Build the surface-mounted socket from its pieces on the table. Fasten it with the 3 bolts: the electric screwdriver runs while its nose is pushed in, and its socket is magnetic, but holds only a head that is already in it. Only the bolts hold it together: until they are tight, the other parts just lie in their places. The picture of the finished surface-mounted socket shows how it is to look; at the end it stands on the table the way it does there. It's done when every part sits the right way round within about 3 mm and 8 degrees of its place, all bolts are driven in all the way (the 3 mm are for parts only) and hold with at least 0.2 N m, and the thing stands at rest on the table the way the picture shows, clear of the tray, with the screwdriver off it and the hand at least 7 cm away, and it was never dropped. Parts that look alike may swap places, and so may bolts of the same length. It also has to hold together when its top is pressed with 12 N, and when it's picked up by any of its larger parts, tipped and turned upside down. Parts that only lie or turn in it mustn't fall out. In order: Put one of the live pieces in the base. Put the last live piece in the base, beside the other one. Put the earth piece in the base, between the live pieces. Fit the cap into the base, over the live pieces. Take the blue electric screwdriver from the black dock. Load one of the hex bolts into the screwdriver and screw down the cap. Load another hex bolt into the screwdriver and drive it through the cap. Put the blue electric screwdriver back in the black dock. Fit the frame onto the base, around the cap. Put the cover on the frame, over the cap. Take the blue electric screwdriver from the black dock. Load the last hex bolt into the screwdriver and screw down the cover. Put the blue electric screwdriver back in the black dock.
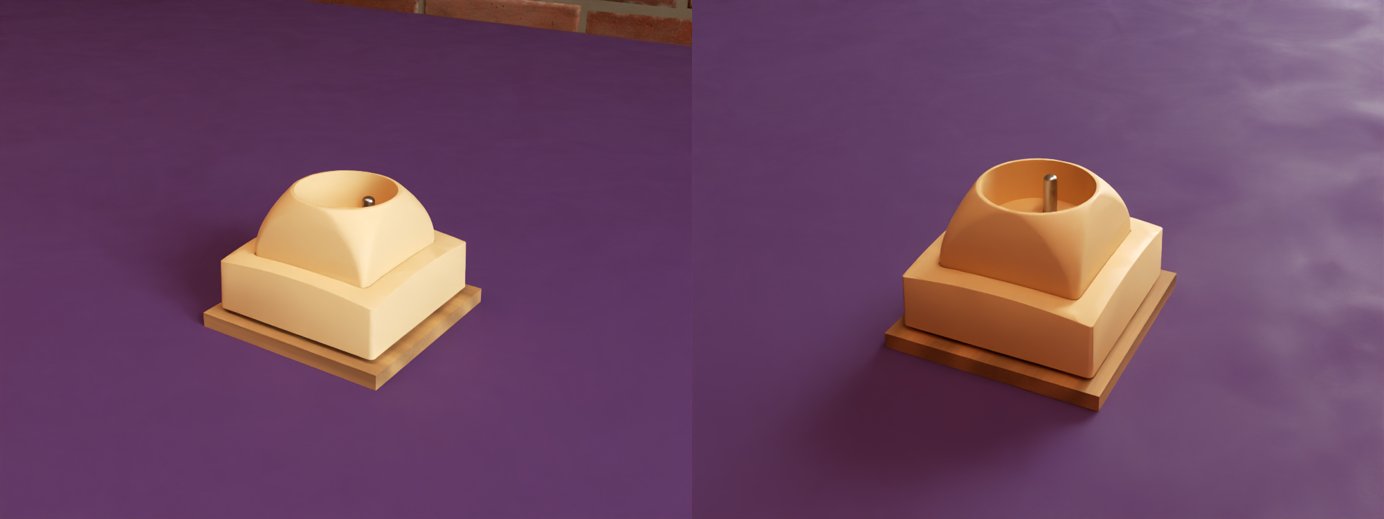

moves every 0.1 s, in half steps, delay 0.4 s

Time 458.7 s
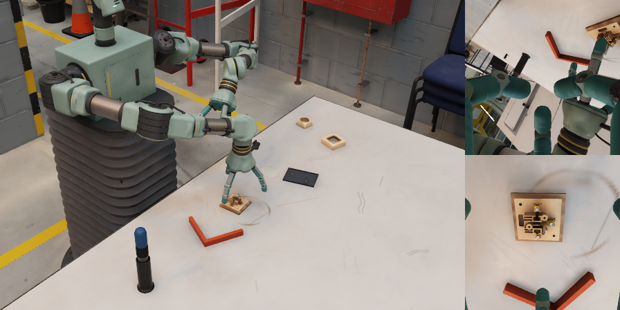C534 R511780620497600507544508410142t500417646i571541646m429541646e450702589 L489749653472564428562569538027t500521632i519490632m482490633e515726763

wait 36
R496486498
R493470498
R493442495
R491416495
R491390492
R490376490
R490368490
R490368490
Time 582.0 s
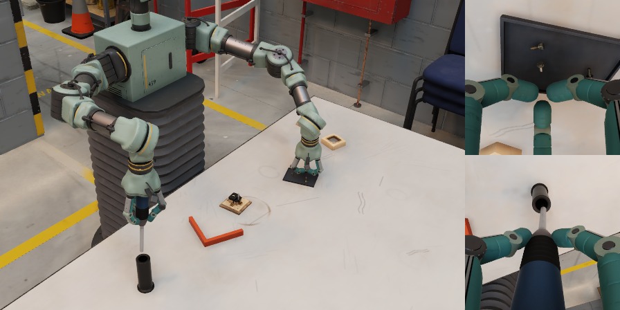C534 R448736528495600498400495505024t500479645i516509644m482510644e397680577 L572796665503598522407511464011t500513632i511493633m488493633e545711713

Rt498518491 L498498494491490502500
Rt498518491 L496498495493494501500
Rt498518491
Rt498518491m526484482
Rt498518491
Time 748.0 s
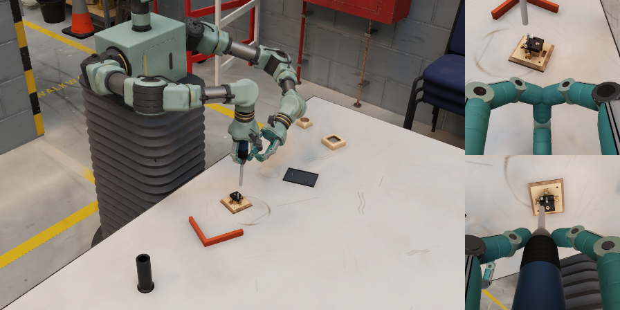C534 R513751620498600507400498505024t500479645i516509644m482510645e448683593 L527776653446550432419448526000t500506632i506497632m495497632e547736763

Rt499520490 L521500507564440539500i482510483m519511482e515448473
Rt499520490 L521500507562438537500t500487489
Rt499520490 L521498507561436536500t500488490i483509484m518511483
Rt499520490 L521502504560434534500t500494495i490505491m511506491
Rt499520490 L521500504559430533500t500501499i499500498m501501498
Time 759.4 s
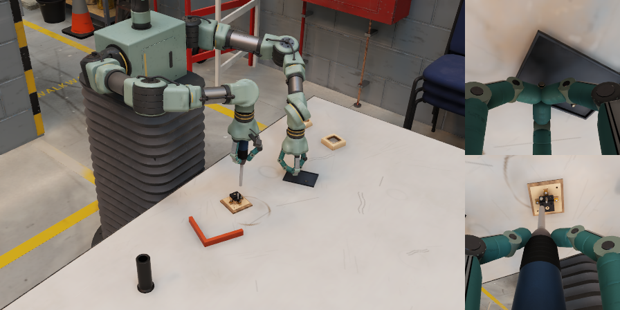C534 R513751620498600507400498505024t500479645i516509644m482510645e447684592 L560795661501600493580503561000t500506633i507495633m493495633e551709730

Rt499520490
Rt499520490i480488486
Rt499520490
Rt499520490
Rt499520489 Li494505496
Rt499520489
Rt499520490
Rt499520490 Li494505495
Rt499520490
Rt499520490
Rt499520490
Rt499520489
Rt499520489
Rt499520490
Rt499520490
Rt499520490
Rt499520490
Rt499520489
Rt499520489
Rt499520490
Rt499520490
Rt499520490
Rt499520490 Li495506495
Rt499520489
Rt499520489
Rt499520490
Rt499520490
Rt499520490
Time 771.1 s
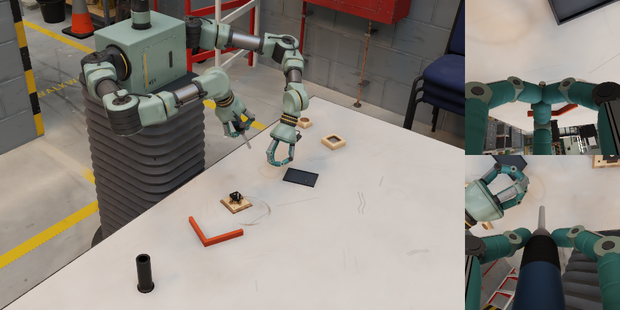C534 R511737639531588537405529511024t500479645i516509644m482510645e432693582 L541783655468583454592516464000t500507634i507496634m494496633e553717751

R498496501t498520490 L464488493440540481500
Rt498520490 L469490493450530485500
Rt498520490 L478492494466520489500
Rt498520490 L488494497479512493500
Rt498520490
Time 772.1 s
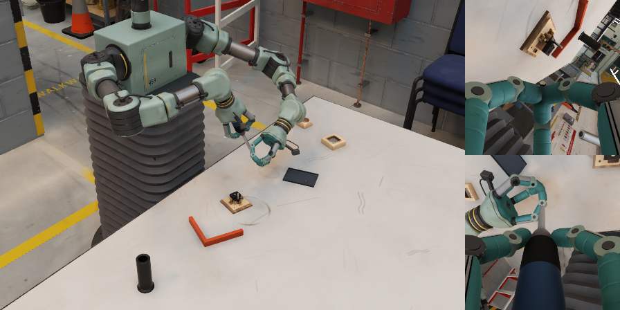C534 R511738639531588537405529511024t500479645i516509644m482510645e432693582 L527779651446547430554456428000t500507634i507496634m494496633e546737760

Rt498520490
Rt498520490
Rt498520490
Rt498520490
Rt498520490
Rt498520490
Rt498520490
Rt498520490
Rt498520490 Lt500496497
Rt498520490
Rt498520490
Rt498520490
Rt498520490
Rt498520490
Rt498520490
Rt498520490
Rt498520490m524484485
Rt498520490
Rt498520490
Rt498520489
Rt498520489
Rt498520489
Rt498520490i480488487
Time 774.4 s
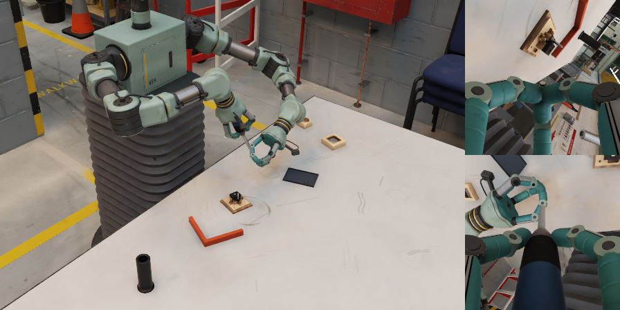C534 R511738639531588537405529511024t500479645i517509644m483510645e432693582 L527779651446547430554456428000t500507633i507496634m494496633e546738760

Rt498520490
R497496500t498520490 L498496501493506491500
R498498497500498500500t498520489 L498496501484514480500
R501500494499496498500t498520489 L498496501469526461500
R503500490499494498500t498520489 L497496500456538443500
R504502489498494497500t498520489m523483484 L497496500443548428500
R504502489498494497500t498520490 L497498500436556415500
R504506492t498520490 L497496500432558411500
R503510495499496498500t498520490 L497498500430560410500
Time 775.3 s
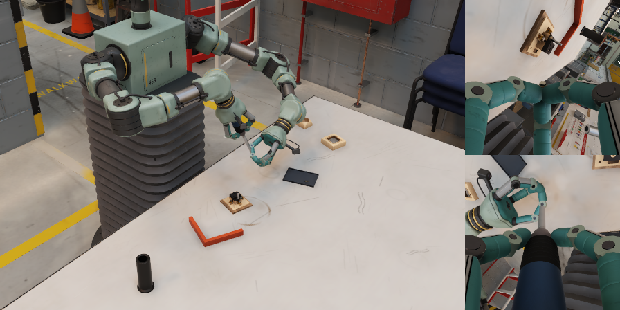C534 R511738639531588537405529510024t500479645i517509644m483510645e432693582 L527779651446547430543444429000t500507633i507496634m494496633e545738760

R506516501t498520489 L497496500428562409500
R506520508t498520489 L498498501430562410500
R507522512t498520489 L498498501433558415500
R505522513t498520490 L498496501438552421500
R503516510t498520490 L497496500451542437500
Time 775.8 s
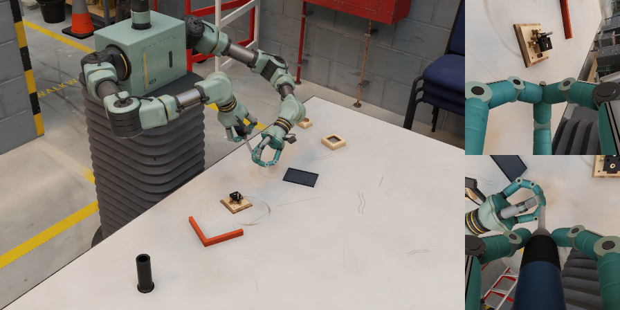C534 R513740637531588537405531506024t500479645i517509644m483510645e432694582 L527779651446547430472412462000t500507633i507496634m494496633e544741761

R501510507t498520489 L497496500465530456500
Rt498520489 L497496500480516475500
R498500501t498520489
Rt498520490
Rt498520490 L498498501
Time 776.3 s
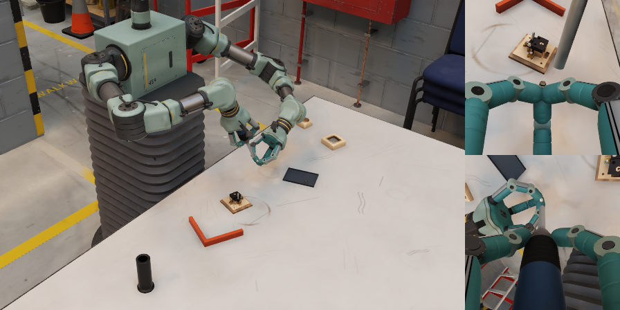C534 R515745638530588538405531505024t500479645i517509644m483510645e435697583 L527779651446547430421444524000t500507633i507496634m494496633e543744761

Rt498520490
Rt498520489
Rt498520489
Rt498520490
Rt498520490
Rt498520490
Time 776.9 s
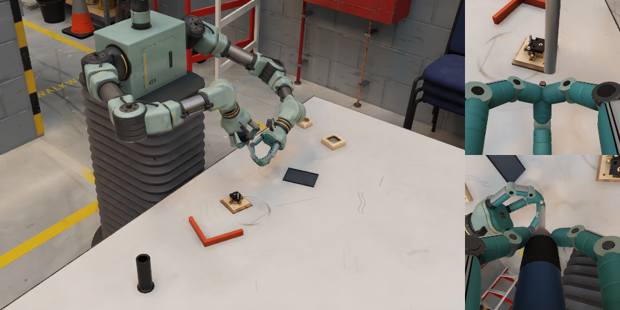C534 R515746639530588538405531505024t500479645i517509644m483510645e435698583 L527779651446547430417456534000t500507633i507496634m494496633e542744761

Rt498520490
Rt498520490i480489487
Rt498520490
Rt498520490
Rt498520490
Rt498520490
Rt498520490
Rt498520490
Rt498520490
Rt498520490
Rt498520490
Rt498520490
Rt498520490
Rt498520490
Rt498520490
Rt498520490 Lt500496498
Rt498520490
Rt498520490
R496496501500500497500t498520490
R494498502501502494500t498520490
R490500503501504492500t498520490
R487502503501506492500t498520490
R485502504501506492500t498520490
R487502503501506492500t498520490
Rt498520490
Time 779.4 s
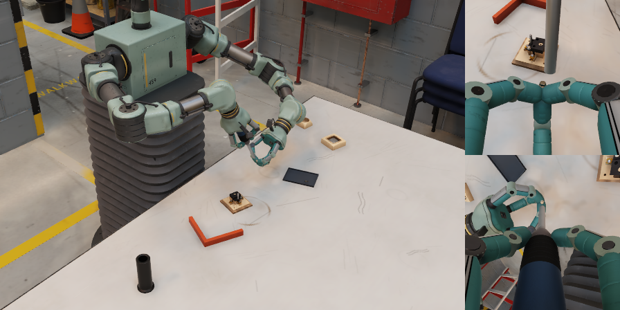C534 R515746639532587538405532506024t500479645i517509644m483510645e434698583 L527779651446547430417455534000t500507634i507496634m494496633e542744761

Rt498520490
Rt498520490
Rt499520490
Rt499520490
Rt499520490
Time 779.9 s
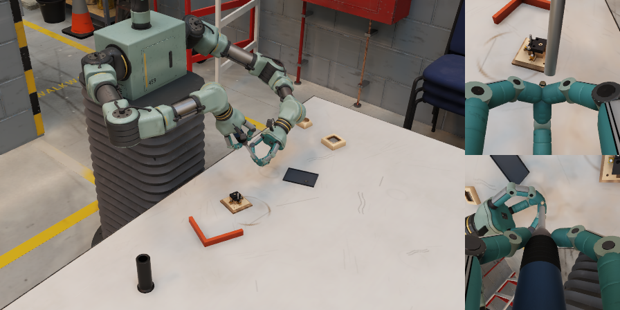C534 R513747639538585537408537510024t500479645i517509644m483510645e430701581 L527779651446547430417455534000t500507634i507496634m494496633e542744761

Rt499520490
Rt499520490
Rt499520490
Rt499520490
Rt499520490
Rt499520490
Rt499520490
Rt499520490m523482484
Rt499520490
Rt499520490
Rt499520490m523483484
Rt499520490
Rt499520490
Rt499520490
Rt499520490
Rt499520490
Rt499520490
Rt499520490 L495494504
Rt499520490 L495490507
Rt499520490 L493486508
Rt499520490 L492484506
Rt499520490 L492486503
Rt499520490 L494488499
Rt499520490
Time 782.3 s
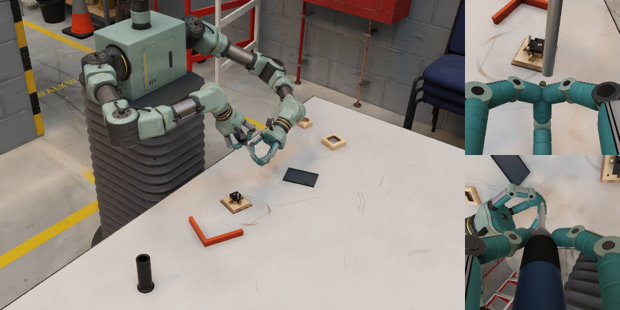C534 R513747639539585537408538510024t500479645i517509644m482510645e430701581 L527778651446547430417455534000t500507634i507496634m494496633e542744761

Rt499520490 L494494499
Rt499520490
Rt499520490 L496496501
Rt499520490 L497496500
Rt499520490
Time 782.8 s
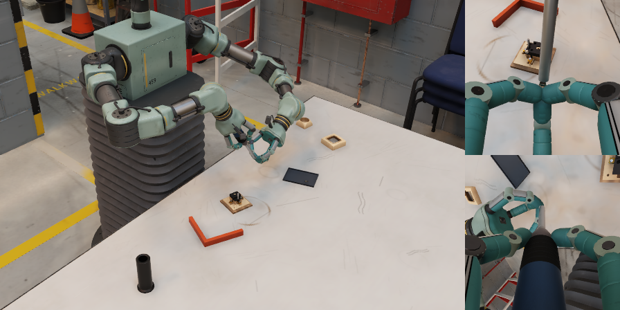C534 R513747639539585537408538510024t500479645i517509644m482510645e430701581 L526776652446547430417456534000t500507634i507496634m494496633e543743762

Rt499520490
Rt499520490
Rt499520490 L496496498
Rt499520490
Rt499520490
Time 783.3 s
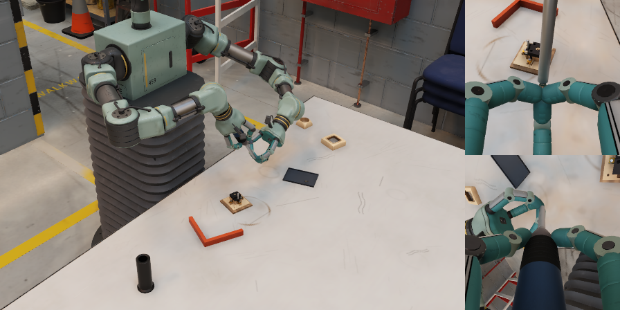C534 R513747639539585537408538510024t500479645i517509644m482510645e430701581 L526776652446547430417455534000t500507634i507496634m494496633e543743762

Rt499520490
Rt499520490 L496498501
Rt499520490
Rt499520490 L494498499
Rt499520490 Li493505494
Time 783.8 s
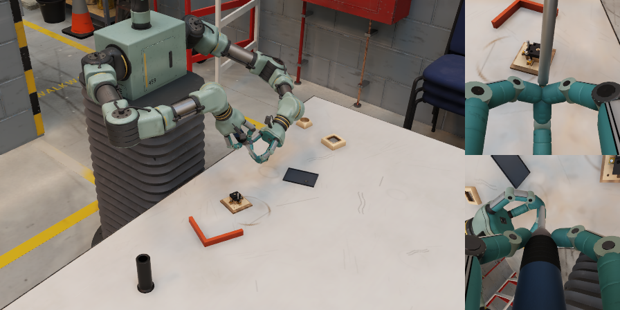C534 R513747639539585537408538510024t500479645i517509644m482510645e430701581 L526776651446547430417455534000t500507634i507496634m494496633e543743762

Rt499520490
Rt499520490
Rt499520490 L497498500
Rt499520490
Rt499520490
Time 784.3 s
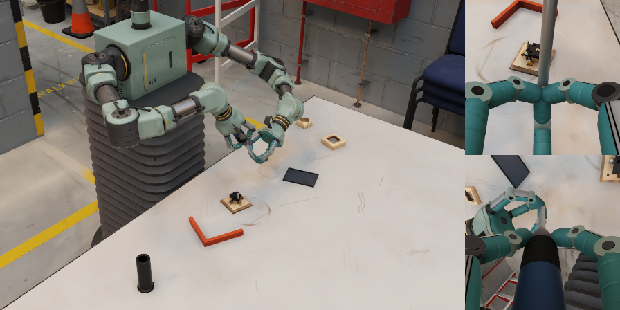C534 R513747639539585537408538510024t500479645i517509644m483510645e430701581 L525776651446547430417456534000t500507634i507496634m494496633e543743761

Rt499520490 L497498500
Rt499520490
Rt499520490 L496498498
Rt499520490 L497496500
Rt499520490
Rt499520490 L498494501
Rt499520490 L498494504
Rt499520490
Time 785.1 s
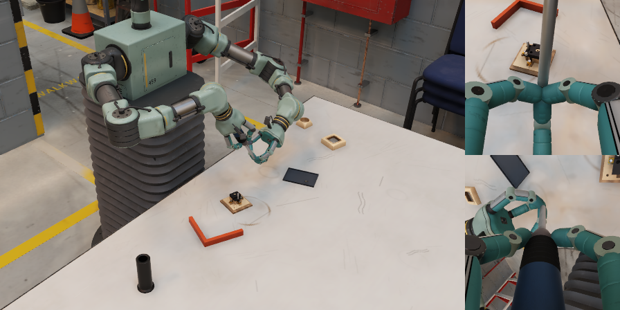C534 R513747639538585537408537510024t500479645i517509644m482510645e430701581 L525776651446547430417456534000t500507634i507496633m494496633e543743761

Rt498520490
Rt498520490
Rt498520490 L497496500
Rt498520490
Rt498520490
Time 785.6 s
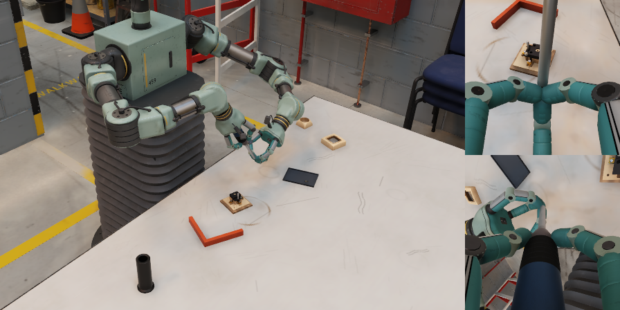C534 R513747639539585537408538510024t500479645i516509644m482510645e430701581 L525776651446547430417456534000t500507634i507496634m494496633e543743761

Rt498520490
Rt498520490
Rt498520490
Rt498520490
Rt498520490
Rt498520490 L498498501
Rt498520490 L500500503
Rt498520490 L501504504i494505494
Rt498520490 L502506506i494504495m504502497
Rt498520490 L503510508t500497498i495504495
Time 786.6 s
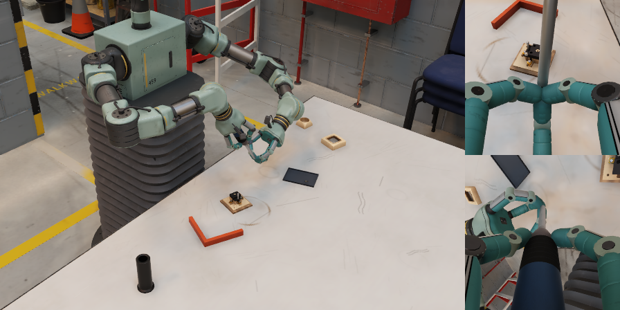C534 R513747639539585537408538510024t500479645i516509644m482510645e430701581 L525775651446547430417456534000t500507634i507496634m494496633e543743761

Rt498520490 L506514508i495503496m503502498
Rt498520490 L507516509
Rt498520490 L507518509i495502496
Rt498520490 L503514508
Rt498520490 Li496502497
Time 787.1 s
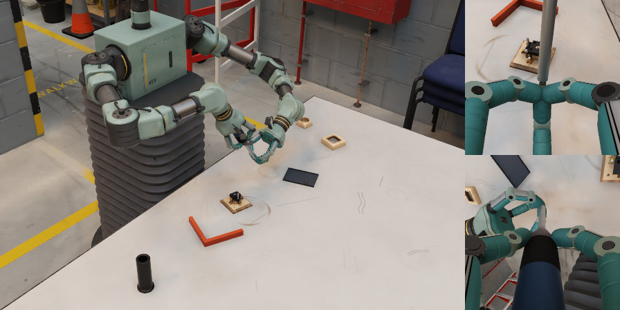C534 R513748639539585537408538510024t500479645i516509644m482510645e430701581 L526777652446547430417455534000t500507634i507497633m494496633e542744762

Rt498520490
Rt498520490 Lm502502498
Rt498520490
Rt498520490
Rt498520490
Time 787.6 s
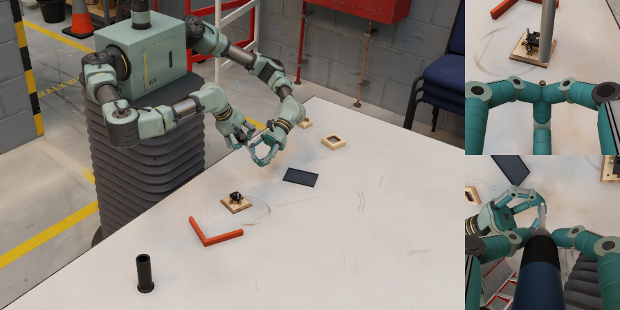C534 R513747639539585537408538510024t500479645i517509644m482510645e430701581 L527781653446547430417455534000t500507634i507496633m493496633e542745763

Rt498520490i481488487
Rt498520490
Rt498520490m524483484
Rt498520489
Rt498520489
Rt498520489
Rt498520489
Rt498520490
Rt498520490
Rt498520490
Rt498520490
Rt498520489 Lt500495497i493503495m505504496
Rt498520489m524483483
Rt498520490
Rt498520490
Rt498520490
Rt498520490
Rt498520490
Rt498520490
Rt498520490
Rt498520490
Rt498520490
Rt498520490
Rt498520489
Rt498520489
Rt498520490
Rt498520490
Rt498520490
Rt498520490
Rt498520490
Rt498520490
Rt498520490
Rt498520489i480489487
R497498502t498520489
R495500504500500497500t498520490
R494504505501498494500t498520490m523483484
R492508506499498493500t498520490
R492508506499498493500t498520490
R493508508501498494500t498520490
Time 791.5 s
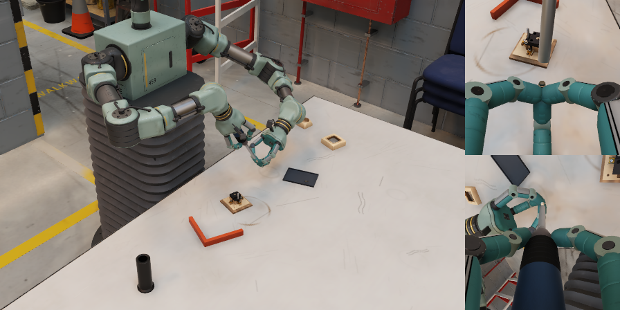C534 R513747639539585537408538510024t500479645i517509644m483510645e430701581 L527781653446547430417455534000t500506634i507496633m494496633e542745763

Rt498520490
Rt498520490
Rt498520490
Rt498520490
Rt498520490
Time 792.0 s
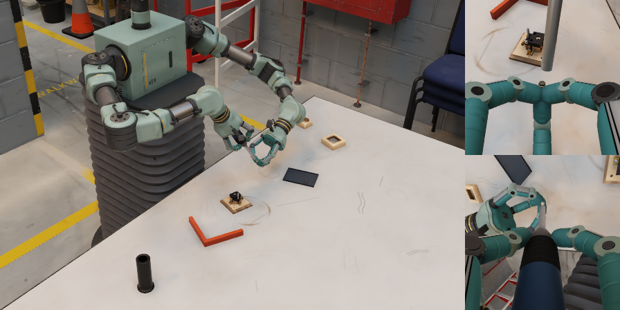C534 R512750640542583537410542509024t500479645i516509644m482510645e428704580 L527781653446547430417455534000t500506634i507496633m494496633e542745763

Rt498520490
Rt498520490
Rt498520490
Rt498520490
Rt498520490
Rt498520490
Rt498520490
Rt498520490
Rt498520490
Rt498520490
Rt498520490
Rt498520490
Rt498520490
Rt498520490m524483483
Rt498520490
Rt498520490
Rt498520490
Rt498520490
Rt498520490
Rt498520490
Rt498520490
Rt498520490 L495494504
Rt498520490i481488488 L494490505
Rt498520490 L492486503
Rt498520490 L491486502
Rt498520490 L493488501
Rt498520490 L496490501
Rt498520490 L497492500
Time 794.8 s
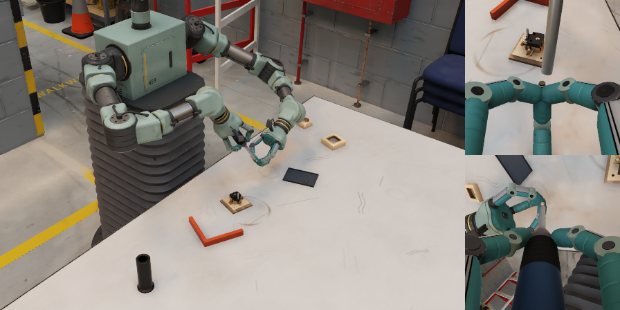C534 R512750641542582538410542509024t500479645i517509644m483510645e428704580 L527780654446547430417455534000t500506634i507496633m494496633e542745763

Rt498520490
Rt498520490 L496496501
Rt498520490 L494496499
Rt498520490
Rt498520490
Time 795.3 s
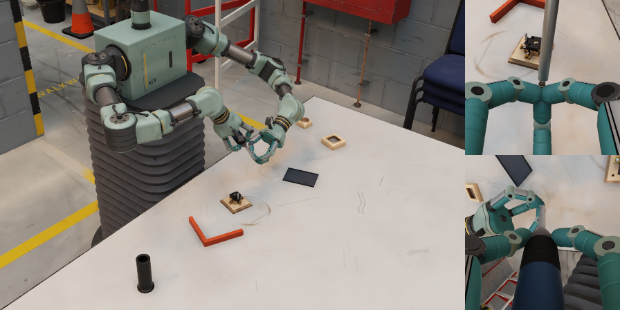C534 R512750641542582538410542509024t500479645i517509644m483510645e428704580 L526778654446547430417456534000t500506634i507496633m494496633e542744763

Rt498520490
Rt498520490
Rt498520490 L497498500
Rt498520490
Rt498520490
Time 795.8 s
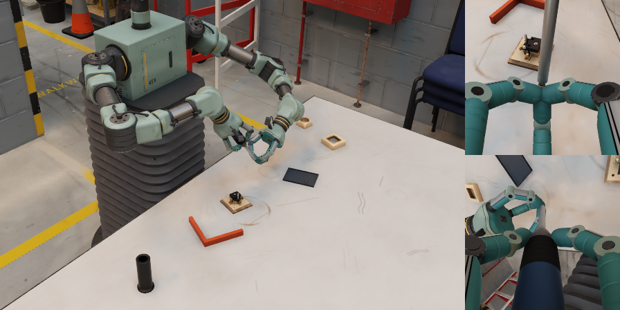C534 R512750641542582538410542509024t500479645i517509644m483510645e428704580 L526778653446547430417455534000t500506634i507496633m494496633e542744763

Rt498520490 L497496500
Rt498520490
Rt498520490 L496498498
Rt498520490
Rt498520490
Rt499520490
Rt499520490
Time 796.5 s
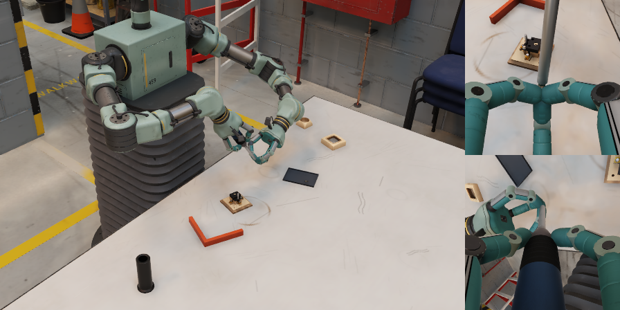C534 R512750641542582538410542509024t500479645i517509644m483510645e428704580 L526778653446547430417455534000t500506633i507496633m494496633e542744763

Rt499520490 L496496501
Rt499520490
Rt499520490i480489488 L496498498
Rt499520490
Rt499520490 L496498498
Rt499520490
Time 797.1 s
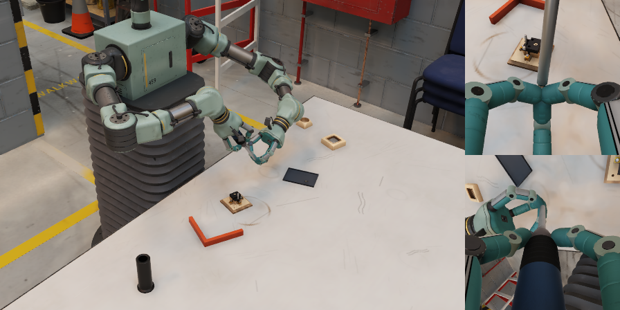C534 R512750641542582538410542509024t500479645i517509644m483510645e428704580 L525778653446547430417455534000t500506633i507496633m494496633e542744763

Rt499520490 L497496500
Rt499520490 L498494501
Rt499520490
R496496501502500499500t499520490 L498494501
Rt499520490
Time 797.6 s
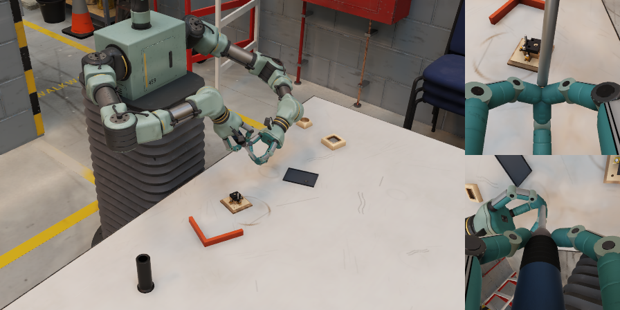C534 R512750641542583538410542509024t500479645i517509644m483510645e428704580 L525778652446547430417456534000t500506633i507496633m494496633e542744763

Rt499520490
Rt499520490
R498496501t499520490
Rt499520490 Li494504496
Rt499520490
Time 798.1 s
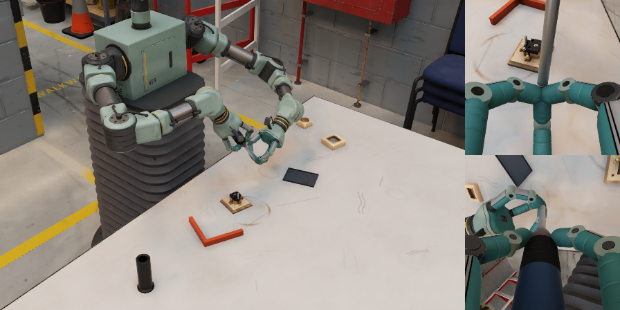C534 R512750641542582538410542509024t500479645i517509644m483510645e428704580 L525778653446547430417455534000t500506633i507496633m494496633e542744763

Rt499520490
Rt499520490
Rt499520490
Rt499520490
Rt499520490 L497498502
Rt499520490
Rt499520490 L500500503
Rt499520490 L501504504i495504496m505503497
Rt499520490 L504508505t500496497i496503497m504503497
Rt499520490 L505512506
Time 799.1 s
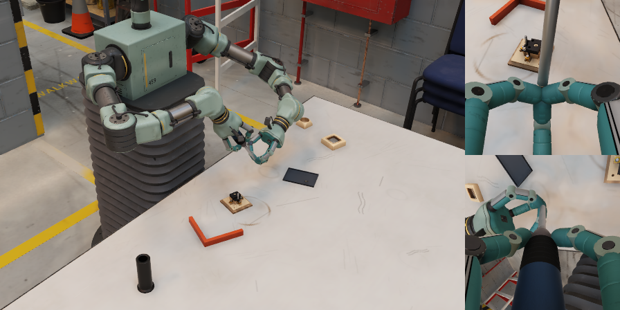C534 R512750641542582538410542509024t500479645i517509644m483510645e428705580 L525778653446547430417456534000t500506634i507496633m494496633e542744763

Rt499520490 L506514508
Rt499520490 L507514509m503502498
Rt499520490 L507514509t500497498i497502498
Rt499520490 L505510506
Rt499520490 L501506504
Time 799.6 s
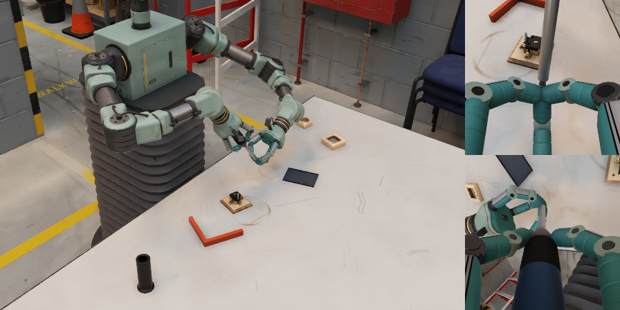C534 R512750641542582538410542509024t500479645i517509644m483510645e428705580 L526779653446547430417455534000t500506634i507496633m494496633e542745763

Rt499520490
Rt499520490
Rt499520490
Rt499520490
Rt499520490
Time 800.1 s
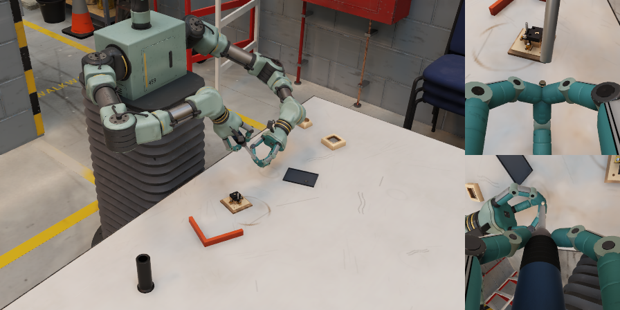C534 R512750641542582538410542509024t500479645i517509644m483510645e428705580 L528783655446547430417455534000t500507634i507496633m494496633e541746764

Rt499520490
Rt499520490
Rt499520490
Rt499520490
Rt499520490
Rt499520490
Rt499520490
Rt499520490
Rt499520490
Rt499520490
Rt499520490i481489488
Rt499520490 Lt500496497
Rt499520490 Lt500495496i494503496m505504496
Rt499520490m524482483
Rt499520490
Rt499520490
Rt499520490
Rt499520490 Li495504496
Rt499520490
Rt499520490
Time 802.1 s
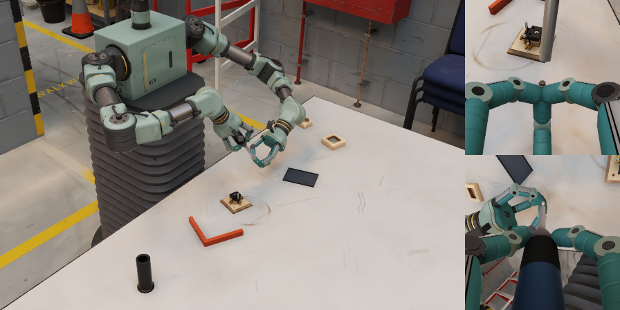C534 R512750641542582538410542509024t500479645i517509644m483510645e428705580 L528783655446547430417455534000t500506634i507496633m494496633e541746764

Rt499520490
Rt499520490
Rt499520490
Rt499520490
Rt499520490
Rt499520490
Rt499520490
Rt499520490
Rt499520490
Rt499520490
Rt499520490
Rt499520490
Rt499520490
Rt499520490
Rt499520490
R497498502t499520490
R497500505499500498500t499520490
R495502507t499520490
R496504508t499520490
R495506509500500497500t499520490
R496506511t499520490
R495504507t499520490
R497500505499498498500t499520490
R497498502t499520490
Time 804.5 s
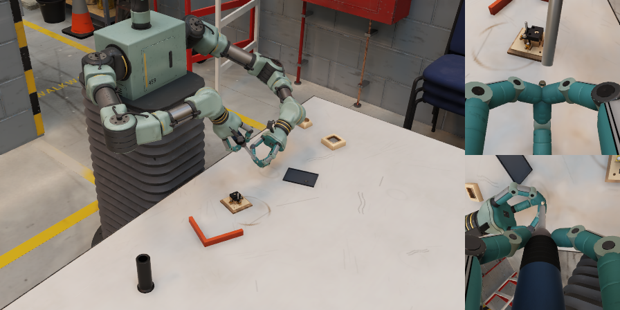C534 R512751642543582538410543509024t500479645i517509644m483510645e428705580 L528783655446547430417455534000t500506634i507496633m494496633e541746764

Rt499520490
Rt499520490
Rt499520490
Rt499520490
Rt499520490
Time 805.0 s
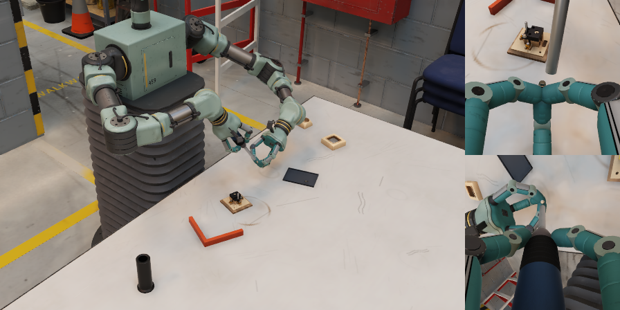C534 R512752643544581538411544508024t500479645i517509644m483510645e428707580 L528783655446547430417455534000t500506634i507496633m494496633e541746764

Rt499520490
Rt499520490
Rt499520490
Rt499520490
Rt499520490
Rt499520490
Rt499520490
Rt499520490
Rt499520490
Rt499520490
Rt499520490
Rt499520490
Rt499520490
Rt499520490
Rt499520490
Rt499520490 L497494502
Rt499520490 L494492505
Rt499520490 L491488505
Rt499520490 L488488504
Rt499520490 L490488503
Rt499520490 L493488501
Rt499520490 L494490499
Rt499520490
Rt499520490 L494494499
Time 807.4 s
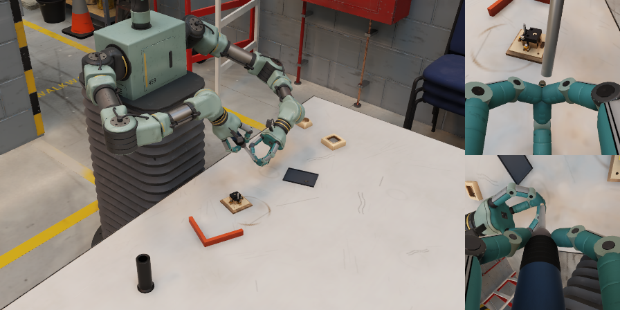C534 R512752643544581538411544508024t500479645i517509644m483510645e428707580 L527781656446547430417455534000t500506634i507496633m494496633e541745765

Rt499520490
Rt499520490
Rt499519490
Rt499519490
Rt499520490m524483482
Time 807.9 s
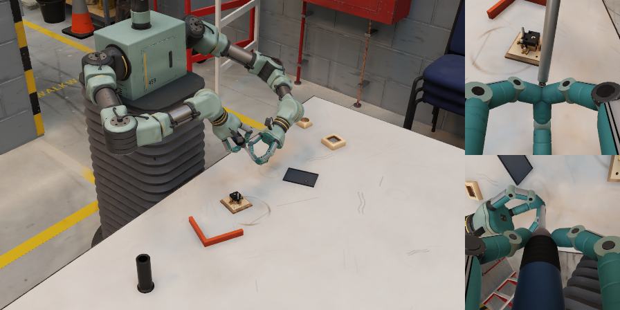C534 R512752643544581538411544508024t500479645i517509644m483510645e428707580 L526780655446547430417455534000t500506634i507496633m494496633e541745765

Rt499520490
Rt499520490 L496498498
Rt499519490m523483483
Rt499519490 Lt500494496i496504497
Rt499520490m524483483
Rt499520490
Rt499520490 L497498500
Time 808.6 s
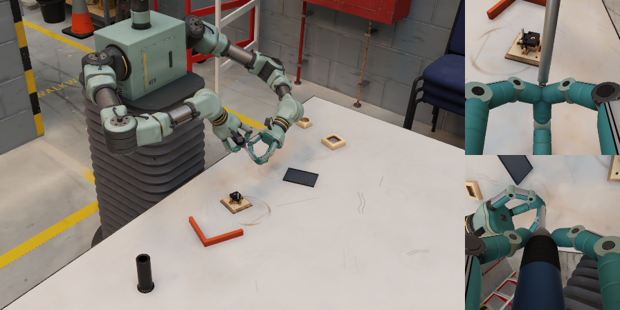C534 R512752643544581538411544508024t500479645i517509644m483510645e428706580 L526780655446547430417455534000t500506634i507496633m494496633e541745765

Rt499520490
Rt499520490 L496498498
Rt499520490
Rt499519490
Rt499519490
Rt499520490
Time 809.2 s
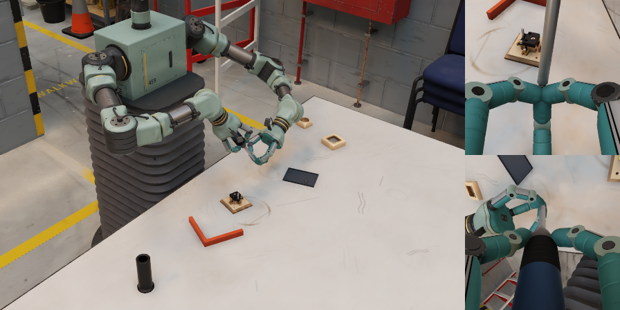C534 R512752643544581538411544508024t500479645i517509644m483510645e428707580 L526780655446547430417455534000t500506634i507496633m494496633e541745765

Rt499520490m524482482
Rt499520490 L494498499
Rt499519490m524483483
Rt499519490
Rt499519490 L497496500
Rt499519490m524482482 L498494501
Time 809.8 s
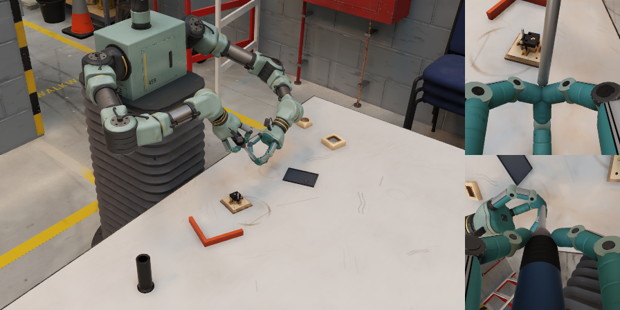C534 R512752643544582538411544508024t500479645i517509644m483510645e428706580 L525780655446547430417455534000t500506634i507496633m494496633e541745765

Rt499519490
Rt499519490 L498494501
Rt499520490m524482483
Rt499520490 L498496501
Rt499519490
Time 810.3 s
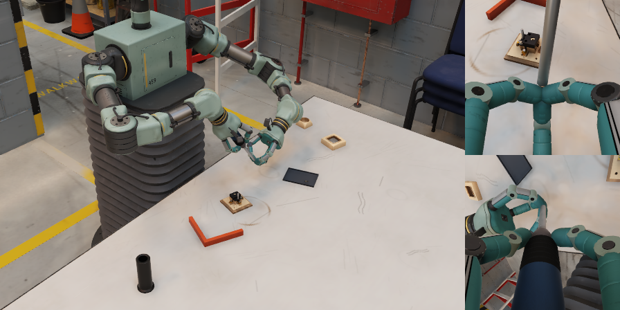C534 R511752643543582538411544508024t500479645i517509644m483510645e428706580 L525780655446547430417455534000t500506634i507496633m494496633e541745764

Rt499519490
Rt499520490
Rt499520490
Rt499520490
Rt499519490
